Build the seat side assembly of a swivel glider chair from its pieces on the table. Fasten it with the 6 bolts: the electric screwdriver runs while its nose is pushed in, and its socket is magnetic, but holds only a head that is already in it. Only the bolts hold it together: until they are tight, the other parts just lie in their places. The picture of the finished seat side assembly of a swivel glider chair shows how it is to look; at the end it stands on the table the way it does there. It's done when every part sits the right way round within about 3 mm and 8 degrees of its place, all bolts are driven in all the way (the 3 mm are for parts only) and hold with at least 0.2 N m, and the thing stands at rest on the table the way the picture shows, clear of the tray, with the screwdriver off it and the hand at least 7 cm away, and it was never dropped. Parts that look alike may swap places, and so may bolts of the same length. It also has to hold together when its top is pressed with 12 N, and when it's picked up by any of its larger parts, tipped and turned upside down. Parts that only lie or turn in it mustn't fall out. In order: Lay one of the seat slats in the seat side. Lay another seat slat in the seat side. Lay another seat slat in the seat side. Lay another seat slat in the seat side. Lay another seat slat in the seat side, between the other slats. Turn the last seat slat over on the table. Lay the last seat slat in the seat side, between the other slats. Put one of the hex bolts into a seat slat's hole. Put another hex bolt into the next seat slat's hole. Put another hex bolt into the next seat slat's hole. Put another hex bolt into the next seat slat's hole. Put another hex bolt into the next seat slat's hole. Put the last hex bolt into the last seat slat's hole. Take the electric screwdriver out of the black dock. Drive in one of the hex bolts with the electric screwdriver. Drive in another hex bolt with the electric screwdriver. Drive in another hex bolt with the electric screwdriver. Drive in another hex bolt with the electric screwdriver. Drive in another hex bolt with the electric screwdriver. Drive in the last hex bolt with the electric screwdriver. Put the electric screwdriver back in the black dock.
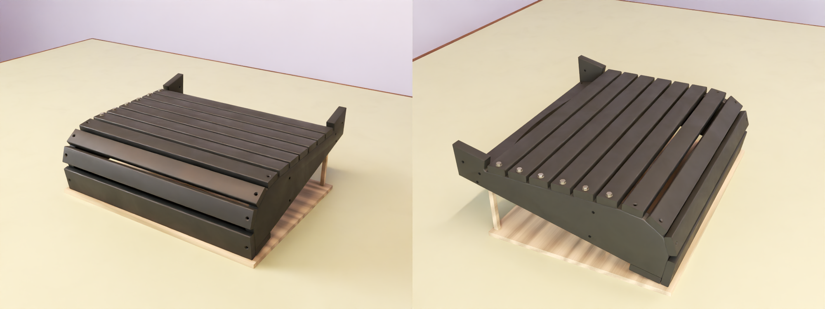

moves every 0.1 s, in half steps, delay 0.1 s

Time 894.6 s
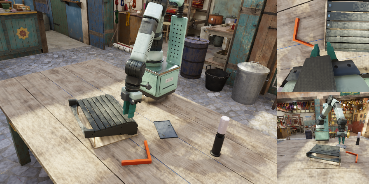C527 R497640460490599490431500573028e524520514

R579498520508448496500
R581502522508448496500
R577506522508450496500
R573522522506452498500
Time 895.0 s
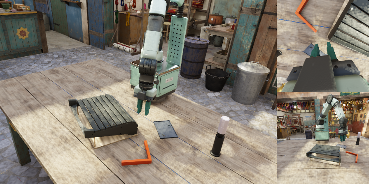C527 R515640465496600492408500540028e526516517

R567544522506456498500
R557564519506462498500
R547576516506468500500
R543582514504472500500
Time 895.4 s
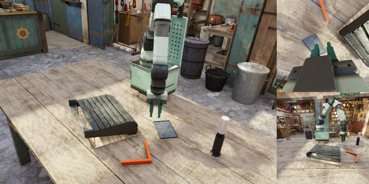C527 R529648469500600496400500508028e529520514

R541580512504476500500
R535568510502480500500
R526558509502482500500
R516542505502488500500
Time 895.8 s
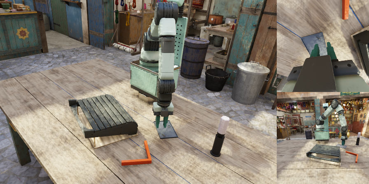C527 R538665472500600500401500489028e534532505

R508532502
R502516500
R500506500
hold
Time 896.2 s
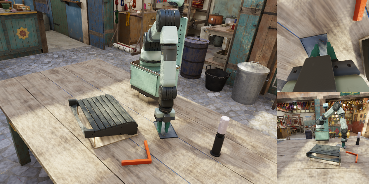C527 R540672473500600501401500483028e536538501

hold
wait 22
R500502500500498500481
R500506500
R500508500
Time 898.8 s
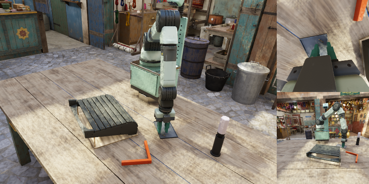C527 R540673473500600501401500483026e536538501

R500510500500502500500
R500510500
R500510500
R500508500
